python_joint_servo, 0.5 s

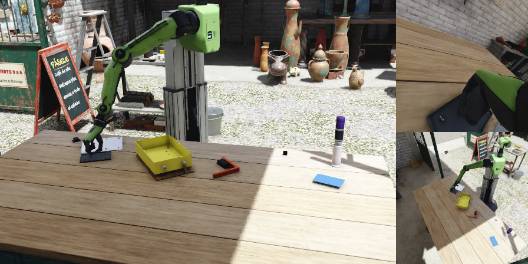R joints -49 57 54 -10 134, 60 -719 787, 17 0 -98, 2 -100 1, 0, tips 18 41 105, 19 54 107, 7 45 66, -10 42 58. Torso joints 807. Base. Camera 1738 -1516 1590, -70 61 -37, 66 75 -3
arm.servo_j([-0.852, 0.990, 0.939, -0.183, 2.346])
arm.gripper.move(0.000)
arm.move_thumb(0.018, 0.041, 0.105)
arm.move_index(0.019, 0.054, 0.107)
arm.move_middle(0.007, 0.045, 0.066)
arm.move_ring(-0.010, 0.042, 0.058)
torso.move(0.807)
base.move(0.000, 0.000, 0.000)

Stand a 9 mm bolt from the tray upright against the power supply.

arm.servo_j([-1.116, 1.169, 1.236, -0.504, 2.641])
arm.move_thumb(0.018, 0.043, 0.104)
arm.move_index(0.020, 0.051, 0.105)
arm.move_middle(0.006, 0.045, 0.066)
